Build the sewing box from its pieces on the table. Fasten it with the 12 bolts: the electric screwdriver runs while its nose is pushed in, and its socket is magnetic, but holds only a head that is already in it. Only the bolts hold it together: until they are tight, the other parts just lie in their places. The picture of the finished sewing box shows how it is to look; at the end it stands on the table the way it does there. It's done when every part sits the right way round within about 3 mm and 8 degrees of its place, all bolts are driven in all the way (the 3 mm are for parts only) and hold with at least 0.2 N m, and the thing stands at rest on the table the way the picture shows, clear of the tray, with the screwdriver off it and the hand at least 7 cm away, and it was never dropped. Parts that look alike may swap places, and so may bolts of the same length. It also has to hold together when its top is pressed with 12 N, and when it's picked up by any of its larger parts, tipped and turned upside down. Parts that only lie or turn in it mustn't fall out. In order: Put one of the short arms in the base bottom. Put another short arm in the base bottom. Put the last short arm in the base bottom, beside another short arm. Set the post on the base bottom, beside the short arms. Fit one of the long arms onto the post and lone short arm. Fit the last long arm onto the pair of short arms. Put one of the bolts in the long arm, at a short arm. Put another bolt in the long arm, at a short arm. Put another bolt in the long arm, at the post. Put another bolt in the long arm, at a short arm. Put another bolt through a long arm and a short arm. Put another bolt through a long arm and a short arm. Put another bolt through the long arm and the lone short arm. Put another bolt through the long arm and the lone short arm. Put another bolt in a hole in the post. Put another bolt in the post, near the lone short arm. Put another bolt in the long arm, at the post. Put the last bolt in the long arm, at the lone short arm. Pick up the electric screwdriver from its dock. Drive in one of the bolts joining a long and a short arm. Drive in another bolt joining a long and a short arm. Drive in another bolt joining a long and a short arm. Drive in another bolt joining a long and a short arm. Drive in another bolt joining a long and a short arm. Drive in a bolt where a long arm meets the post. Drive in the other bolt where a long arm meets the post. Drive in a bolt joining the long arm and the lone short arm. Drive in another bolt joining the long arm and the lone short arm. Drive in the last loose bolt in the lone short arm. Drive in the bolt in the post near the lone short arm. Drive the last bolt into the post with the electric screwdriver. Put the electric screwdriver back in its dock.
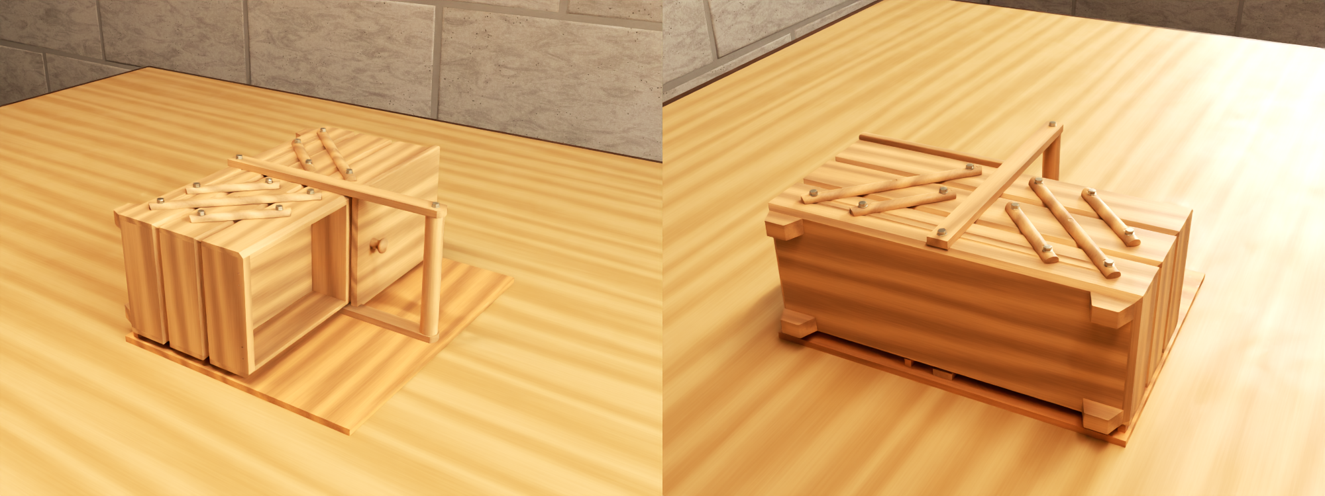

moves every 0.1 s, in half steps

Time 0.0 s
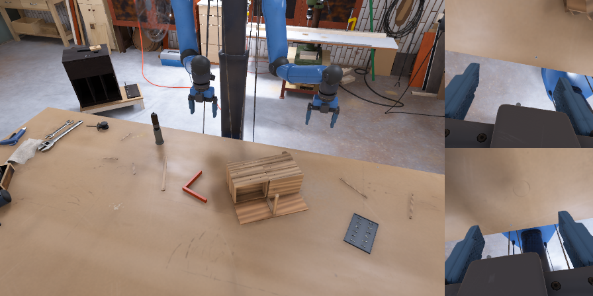C541 R478669505499600500404500527094e458635578 L604674491501600499404501527094e567638558

hold
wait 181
R500508500 L500508500
R500520500e500520500 L500520500e500520500
R500532500e500538500 L500532500e500538500
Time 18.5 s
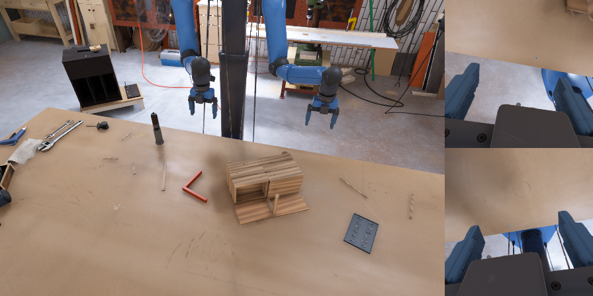C541 R478671505499600500404499527094e458637578 L604677491501600499404501527094e567639558

R500540500e499548498 L500542500e500548500
R500550500e500552500 L500550500e500552500
R500560500e500562500 L500558500e500562500
R500564500e501570497 L500562500e501570497
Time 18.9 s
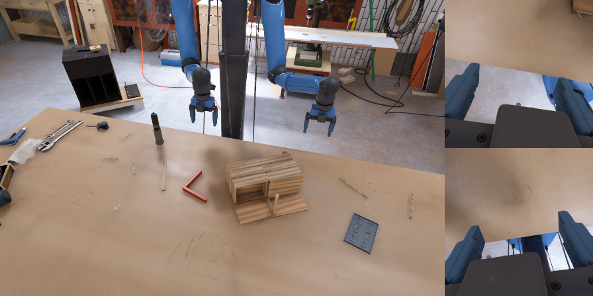C541 R478683505499600500404499527094e458647579 L604688491501600499404501527094e567650559

R500564500e500580496 L500566500e501580497
R501566502e502590495 L499566503e502590495
R500564500e503596490 L499564503e504598494
R500558500e504600488 L500558500e505602491
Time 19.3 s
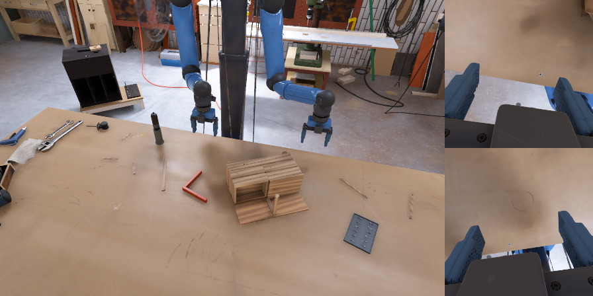C541 R478697505499600500404499527094e458658580 L604703491501600499404501527094e566660560

R500550500e503600486 L502550499e506600489
R500540500e503594486 L500540500e506596489
R500528500e504584483 L500528500e506586489
R500516500e505568485 L500516500e506570489
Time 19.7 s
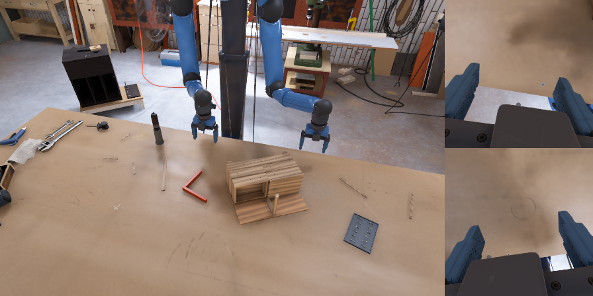C541 R478707505499600500404500527094e458668580 L604712491501600499404501527094e566670560

Re503550486 Le506552489
Re503530490 Le503532492
R500498500
hold
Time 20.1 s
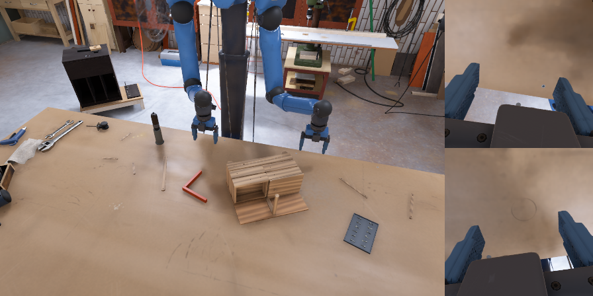C541 R478707505499600500404500527094e458674578 L604713491501600499404501527094e567676558

hold
hold
hold
hold
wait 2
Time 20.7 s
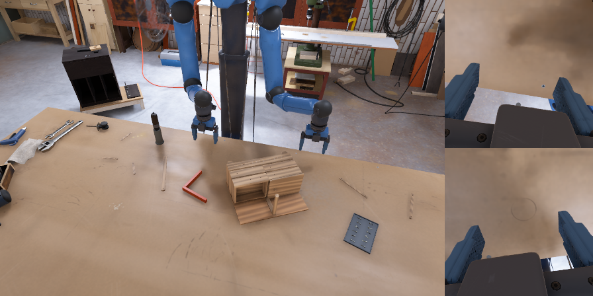C541 R478707505499600500404499527094e458674578 L604713491501600499404501527094e567676558

hold
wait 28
R493500499500498500460
R478504494500496500460
R457508489500494500460
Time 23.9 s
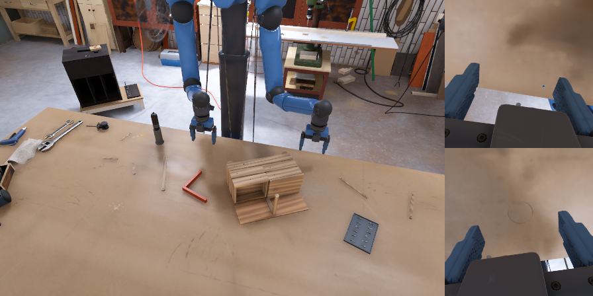C541 R474708504499600500403500525087e458674578 L604713491501600499404501527094e567676558

R431512483501488502500
R412516479499486503460
R407518477499484503500
R404518476499482503500
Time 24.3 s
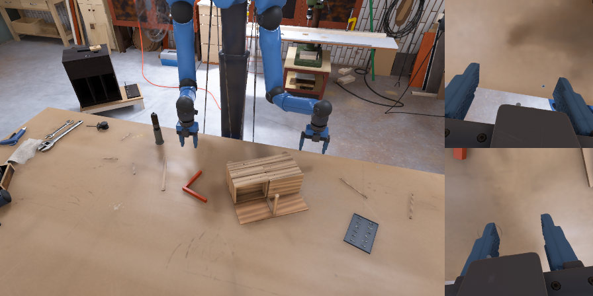C541 R455712499498600500401498514049e452673577 L604713491501600499404501527094e567676558

R404516476499484503500
R403514479500484504500
R405514478500482504500
R405516478499482503500
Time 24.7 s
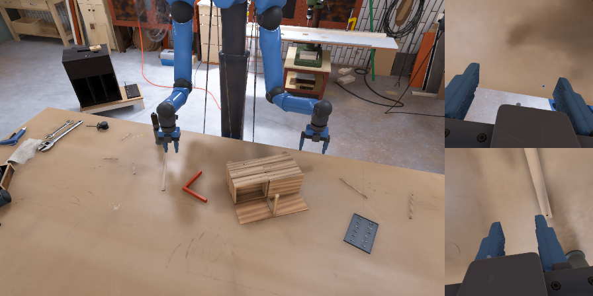C541 R434715494497600500400497500040e446672573 L604713491501600499404501527094e567676558

R406516480499484503500
R406516480500484504500
R406516475500484504500
R405516473499484503500
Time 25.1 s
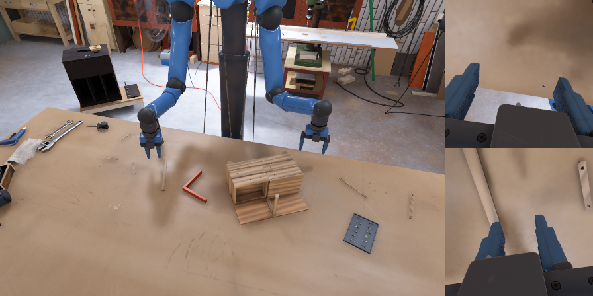C541 R413720489495600499401495488040e438668567 L604713491501600499404501527094e567676558

R406516475499484503500
R409514476499484503500
R414512479499484503500
R425510480499486503500
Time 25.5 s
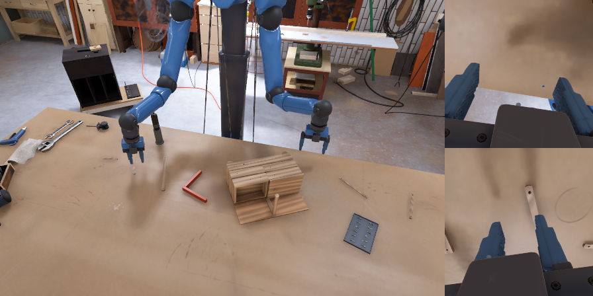C541 R393723484494600498403494476040e428661559 L604713491501600499404501527094e567676558

R446508485499490503500
R468504491499494503500
hold
R497498499
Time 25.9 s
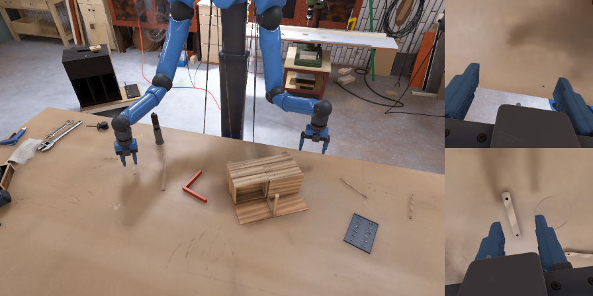C541 R387724482493600498404493472040e424656555 L604713491501600499404501527094e567676558

hold
hold
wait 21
R501500502500500500470
R503504501
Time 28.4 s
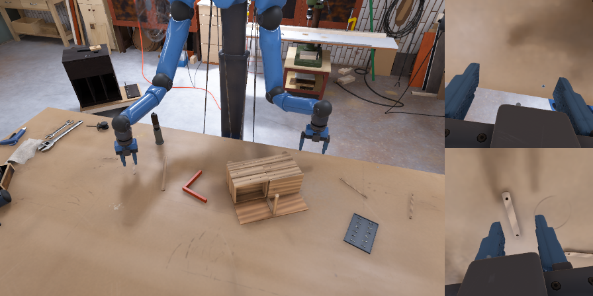C541 R387724482493600498404493472040e424656555 L604713491501600499404501527094e567676558

R505510502500498500500
R506516504500496500500
R507520506500496500500
R509522507500496500500
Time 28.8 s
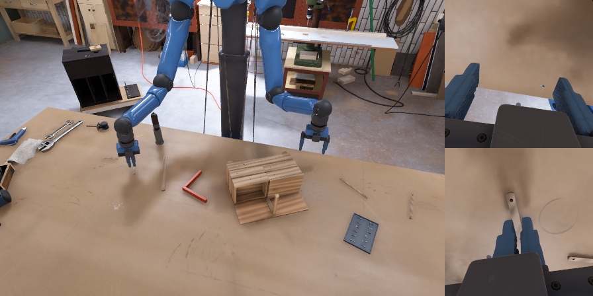C541 R389728483493600498405493470010e425657556 L604713491501600499404501527094e567676558

R507522508
R505520507500498500500
R503516503
R502512499
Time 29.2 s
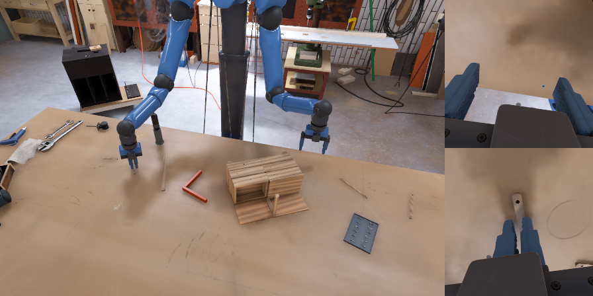C541 R390732484493600498405493468010e425658557 L604713491501600499404501527094e567676558

R499508498
R500506500
R498506501
R498506501
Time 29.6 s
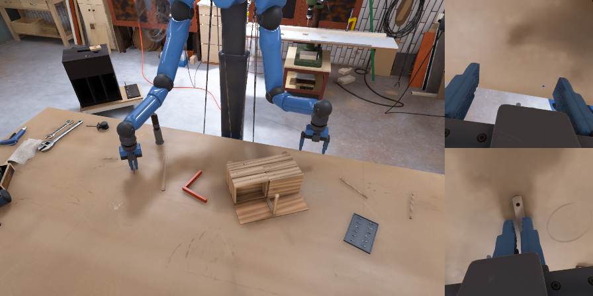C541 R389733484493600498405493468010e425657556 L604713491501600499404501527094e567676558

R496508500
R495510498
R495514498
hold
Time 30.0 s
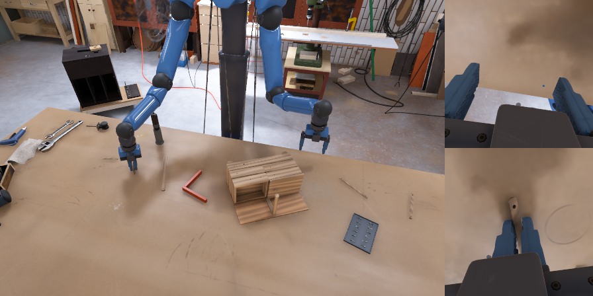C541 R389734484494600498405493468011e424656555 L605713492501600499404501527094e567676558

R497508499500500500495
hold
hold
hold
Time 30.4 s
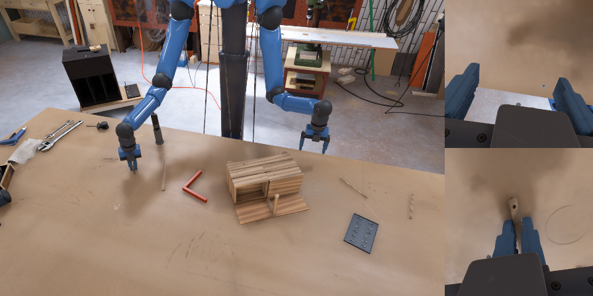C541 R389734484494600498405494468005e424656555 L605713492501600499404501527094e567676558

hold
hold
hold
R497508499499500503497
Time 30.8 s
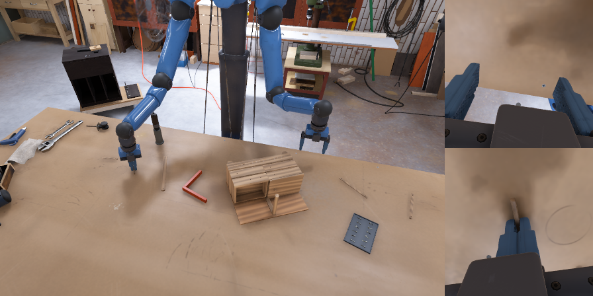C541 R389734484494600498406494468005e424656555 L605713492501600499404501527094e567676558

hold
hold
R496508500501500502507
hold
hold
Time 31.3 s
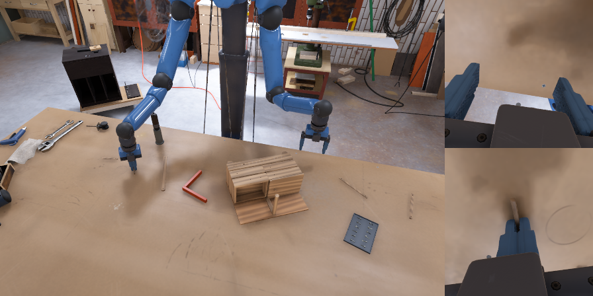C541 R389734484494600498406493468004e424656555 L605713492501600499404501527094e567676558

hold
hold
hold
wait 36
R497496499 L491496493497504499500
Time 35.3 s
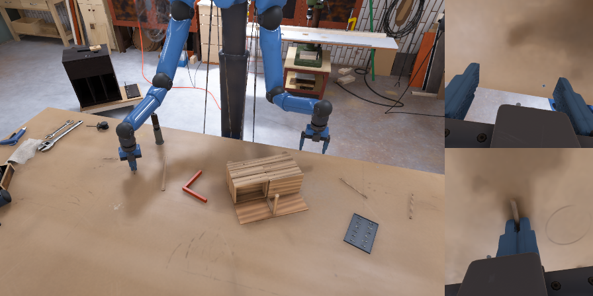C541 R389734484493600498406493468005e424656555 L604713491501600499404501527094e567676558

R497478499 L479492485492508501500
R508460499499500498500 L461484479486514502500
R525454498500500494500 L446476474481522501500
R552458494501502487500 L439470471477526503500
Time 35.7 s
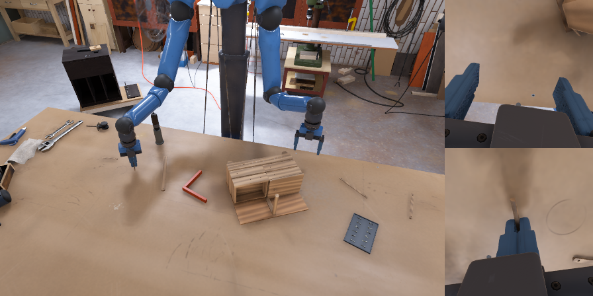C541 R392726483496600498405496468005e426658557 L595708486500599487408505540094e564677561

R577464488500502478500 L434466470475528503500
R591468485499500477500 L429464473475528503500
R595466484500500474500 L426462476476528505500
R599464484500500474500 L421462480479530506500
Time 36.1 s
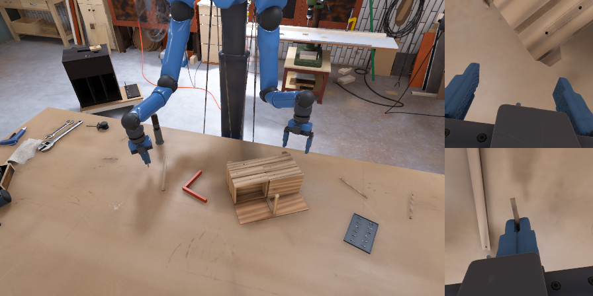C541 R412718480514599498406513469005e430659556 L579700480492595470419511557094e560678565

R598464486500502474500 L418464479479530506500
R596464487500502474500 L413468477480530508500
R595462485500500474500 L409470472482530509500
R595460484498500475500 L404470470482532509500
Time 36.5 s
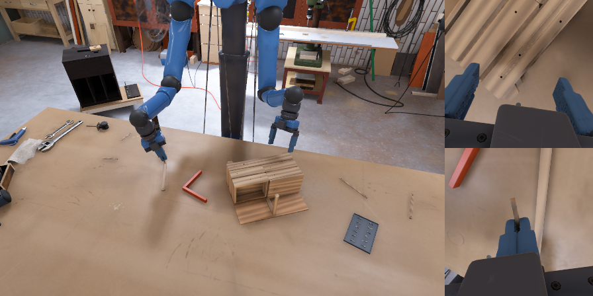C541 R434710477532595498410530470005e434659555 L559693474479589460433517572094e557679566

R595458484498502475500 L399472467485534510500
R595460485500502472500 L397472475487532512500
R595462485500500472500 L395472484487532512500
R597464485500500474500 L393472491488532513500
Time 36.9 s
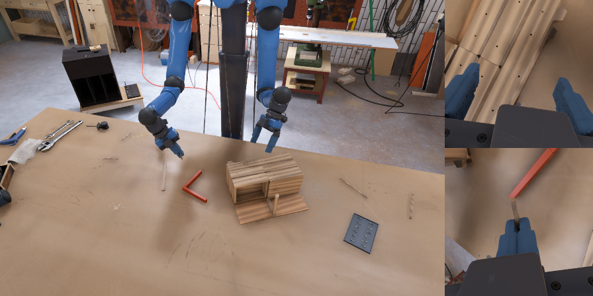C541 R455701473550587497417547470005e439659554 L536687469462583459451520585094e555678563

R595464485500502474500 L395470497490532513500
R595462485498502475500 L397468501490532513500
R595460485498500475500 L396468505491530514500
R589460486498500475500 L400472508493528514500
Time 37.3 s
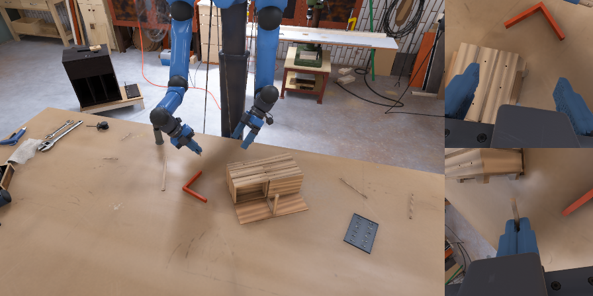C541 R476693470565576497427562471005e444658552 L513680470445575464470523593094e552677559

R583462486499502477500 L404478513493528514500
R566472488499502481500 L418490511494522511500
R545482493499500487500 L437506504496514506500
R525490497501500493500 L455518496
